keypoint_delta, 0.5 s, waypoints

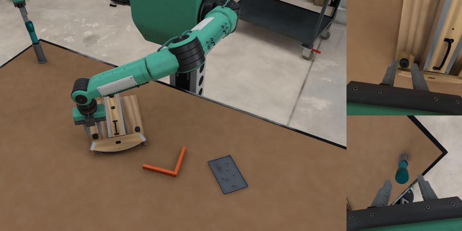R -685 778 1367, 0 100 0, -37 0 93, 56. L -307 953 814, 0 100 -1, 98 0 22, 31. Base. Camera 1034, 0 73 69, 100 0 0

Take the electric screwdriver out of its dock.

R505577494 L500500500500500500500500500 B500500500
